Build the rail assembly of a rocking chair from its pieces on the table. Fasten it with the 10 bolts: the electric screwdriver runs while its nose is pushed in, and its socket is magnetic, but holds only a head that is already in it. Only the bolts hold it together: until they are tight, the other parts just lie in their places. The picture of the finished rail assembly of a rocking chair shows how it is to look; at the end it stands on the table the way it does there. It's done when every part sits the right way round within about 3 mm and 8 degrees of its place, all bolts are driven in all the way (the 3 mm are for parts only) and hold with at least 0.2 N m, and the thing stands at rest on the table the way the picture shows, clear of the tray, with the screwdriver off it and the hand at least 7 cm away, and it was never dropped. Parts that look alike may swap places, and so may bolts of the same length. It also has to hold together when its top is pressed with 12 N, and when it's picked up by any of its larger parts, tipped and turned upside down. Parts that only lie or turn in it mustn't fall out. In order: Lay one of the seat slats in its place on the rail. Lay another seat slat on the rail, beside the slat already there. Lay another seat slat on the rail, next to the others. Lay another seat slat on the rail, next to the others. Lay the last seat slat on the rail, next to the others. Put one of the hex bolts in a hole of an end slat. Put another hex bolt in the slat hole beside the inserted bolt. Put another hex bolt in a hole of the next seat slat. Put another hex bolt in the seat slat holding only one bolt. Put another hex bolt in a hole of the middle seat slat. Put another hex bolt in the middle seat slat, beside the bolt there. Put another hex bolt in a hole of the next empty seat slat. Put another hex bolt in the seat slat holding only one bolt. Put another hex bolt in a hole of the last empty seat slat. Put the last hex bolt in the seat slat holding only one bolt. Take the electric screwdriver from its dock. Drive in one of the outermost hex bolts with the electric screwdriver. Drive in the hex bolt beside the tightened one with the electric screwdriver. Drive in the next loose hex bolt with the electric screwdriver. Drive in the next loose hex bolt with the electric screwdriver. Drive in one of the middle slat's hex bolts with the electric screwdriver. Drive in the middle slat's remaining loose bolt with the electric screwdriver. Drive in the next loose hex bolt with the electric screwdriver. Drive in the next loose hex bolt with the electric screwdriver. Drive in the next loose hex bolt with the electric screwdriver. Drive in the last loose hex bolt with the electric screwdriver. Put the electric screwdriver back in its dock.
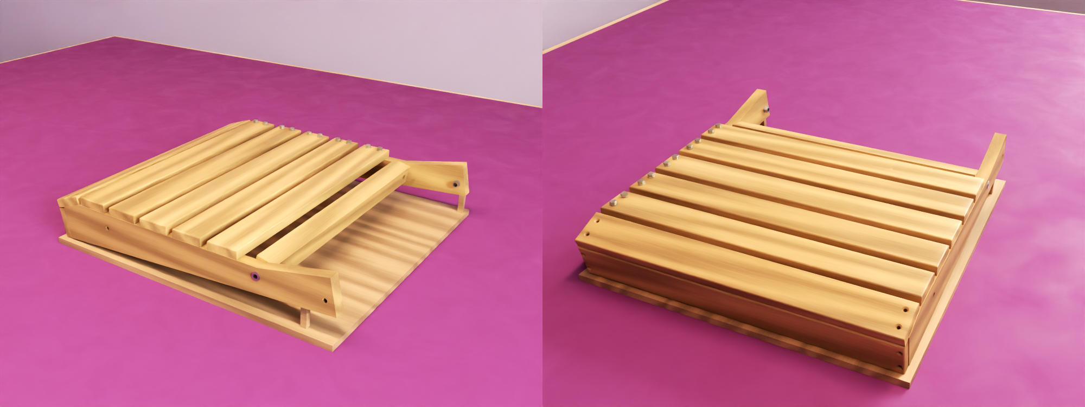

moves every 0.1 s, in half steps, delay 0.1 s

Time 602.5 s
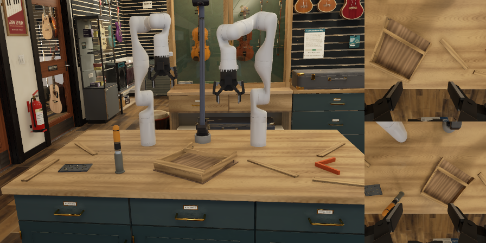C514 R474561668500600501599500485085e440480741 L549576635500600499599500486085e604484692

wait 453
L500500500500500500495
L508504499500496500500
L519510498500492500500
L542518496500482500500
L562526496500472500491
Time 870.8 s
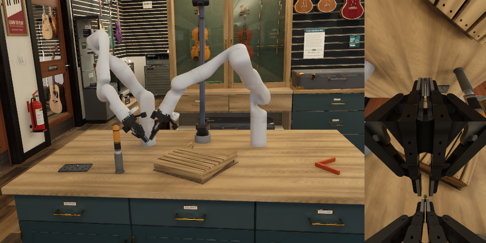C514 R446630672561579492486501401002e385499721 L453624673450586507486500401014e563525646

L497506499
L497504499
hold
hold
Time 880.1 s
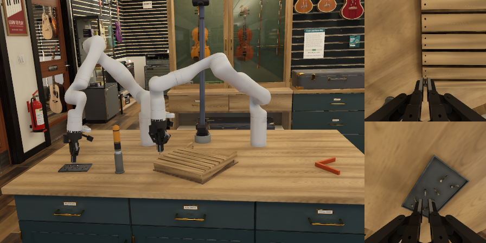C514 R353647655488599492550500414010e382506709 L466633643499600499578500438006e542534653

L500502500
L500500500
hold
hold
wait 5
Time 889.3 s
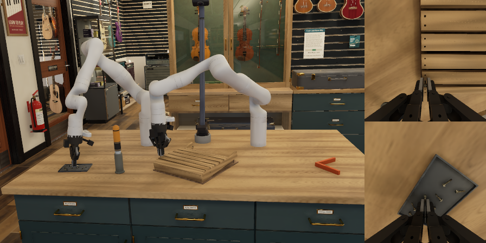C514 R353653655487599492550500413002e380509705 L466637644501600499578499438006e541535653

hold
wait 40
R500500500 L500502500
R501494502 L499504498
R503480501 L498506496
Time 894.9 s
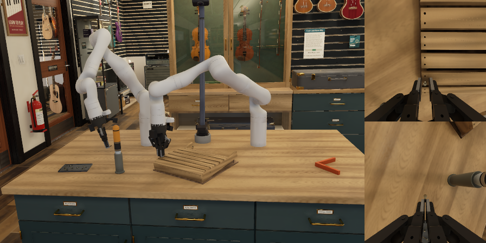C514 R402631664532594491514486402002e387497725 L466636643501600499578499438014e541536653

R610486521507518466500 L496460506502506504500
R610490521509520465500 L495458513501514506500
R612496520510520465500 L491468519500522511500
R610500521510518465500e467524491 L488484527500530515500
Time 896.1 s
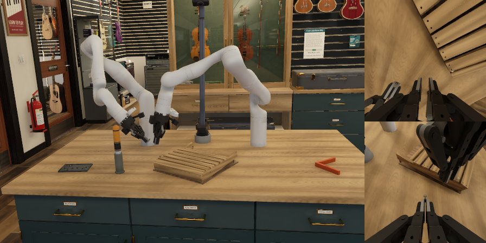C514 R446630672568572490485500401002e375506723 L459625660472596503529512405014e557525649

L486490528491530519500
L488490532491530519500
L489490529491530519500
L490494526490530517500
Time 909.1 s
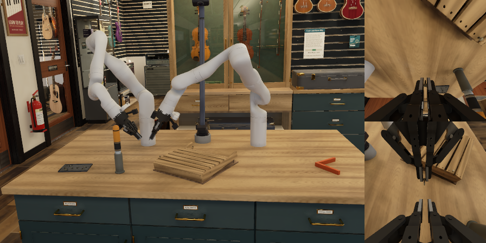C514 R432625673562578491482503402010e384498730 L455621672451587506489501401006e565522647

R387514502515510528500 L515478474512474484500
R389518497515510528500 L512488473512472482500
R391520492515512528500 L512496473511470480500
R394524484513512529500 L516502471509470481500
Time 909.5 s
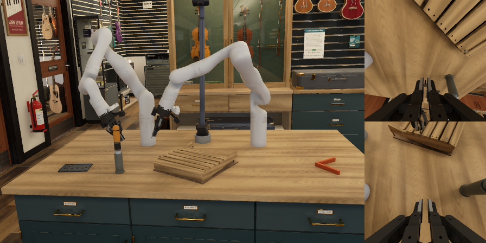C514 R408627674545589496473509404010e388496727 L458618666460592505509509401006e563521648

R394524479512512532500 L515504474508470483500
R396526474512514532500 L515506474508468483500
R398528467512514532500 L514508472507468482500
R400532462509514531500 L514510472504468480500
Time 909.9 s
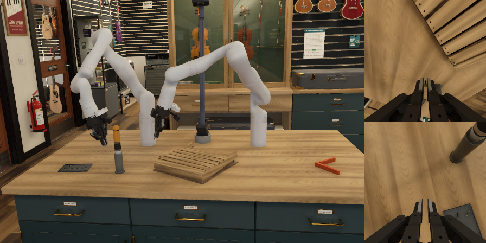C514 R386632670526597500461510408010e389497718 L461618660471596503533513406006e559522651

R401532459509512531500 L513512475505468482500
R404534457508512532500 L512512473503468483500
R409540453507512530500 L515516469503468481500
R413542453506512528500 L513520475501468482500
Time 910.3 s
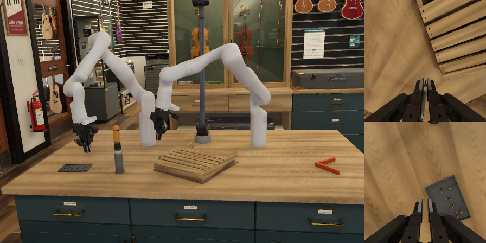C514 R365639662505600505451507413010e389503705 L464621654484599501555510417006e553524653

R422544454505512526500 L515526474501468482500
R438538460504508523500 L514528476500470485500
R459528472503504516500 L513528479499474487500
R477516484 L509528485498480490500
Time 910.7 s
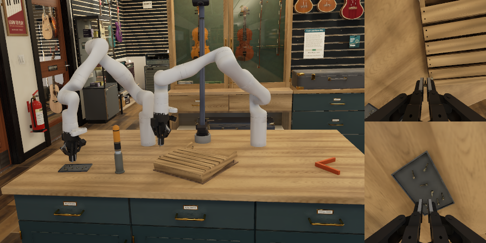C514 R350647654491599509444502417010e388510693 L467626648495600500573503432006e547528654

R495508494500500504500 L507528490499488494500
L503522497
R502500499 L502520495499498498500
L501514497
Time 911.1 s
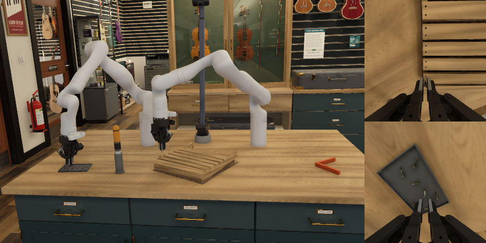C514 R348648652488599509443500418010e389511691 L468631647499600499578500437006e545531654

hold
hold
hold
hold
hold
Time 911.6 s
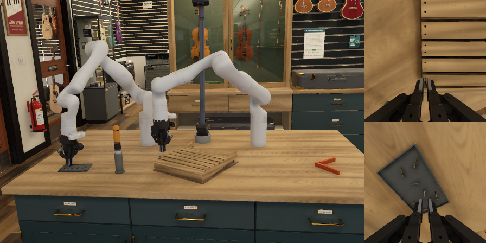C514 R348648652487599509443500418010e389511691 L468633646500600499578500438006e544531654

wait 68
R500502500 L500502500
R501508502 L499504498501500502500
R502512504500502500500 L499508498503500501500
R501516502 L501510497503500501500
R502514499 L500510500503500501500
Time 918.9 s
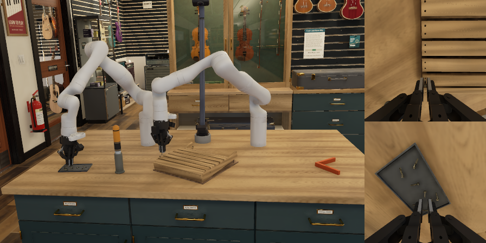C514 R348649653488599509443500418010e389511691 L468634646499600500578500438006e544532653

R503512501
R501508502 L500504500
R500506500 L500504500
R500504500
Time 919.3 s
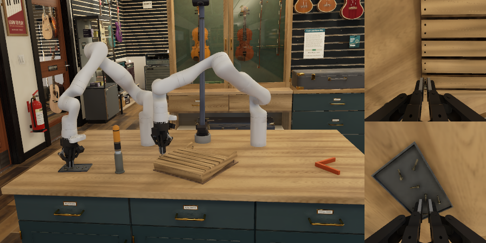C514 R349652653488599509443500418010e388513689 L468635646499600501578502438006e544533652

R500504500 L501504502
R500504500 L501502502
R500506500 L498502501
R499504498500500500490
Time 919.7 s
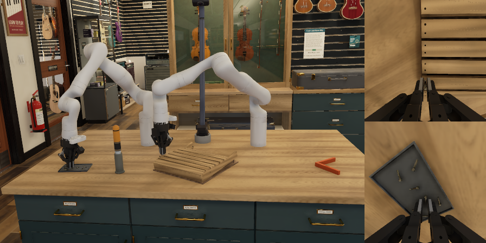C514 R349653653488599509443500418010e388513689 L468636646499600501578501438006e544533652

L499502498
hold
hold
L502500499
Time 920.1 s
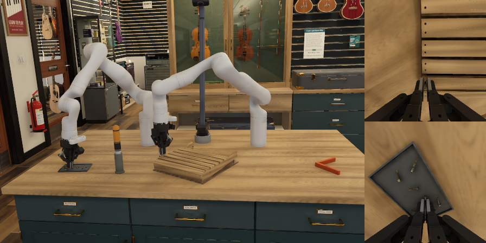C514 R349653652488599509443500418002e388513689 L468636646499600501578501438006e544533652

L503500501
L501502502
hold
L499502498
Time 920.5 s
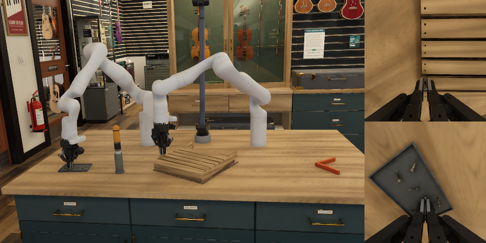C514 R349653652488599509443500418002e388513689 L468636646499600501578502438006e544533652

L499502498
hold
hold
hold
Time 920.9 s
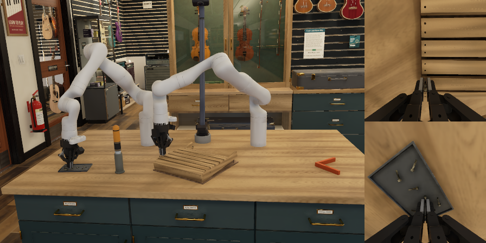C514 R349653652488599509443500418002e388513689 L468637646499600501578502438006e544533652

hold
hold
hold
hold
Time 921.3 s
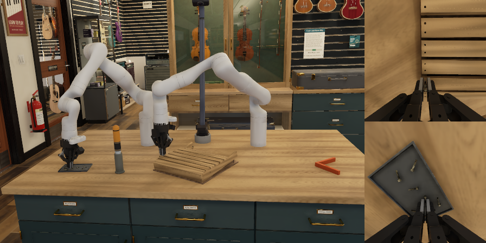C514 R349653652488599509443500418002e388513689 L468637646499600501578502438006e544533652

hold
hold
hold
hold
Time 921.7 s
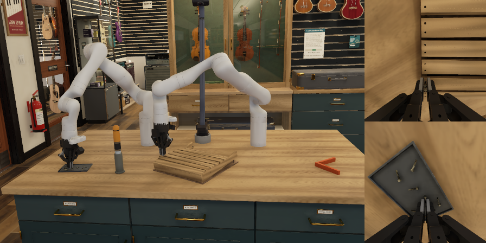C514 R349653652488599509443500418002e388513689 L468637646499600501578502438006e544533652

hold
hold
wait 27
R501500502
R501492502 L501502502
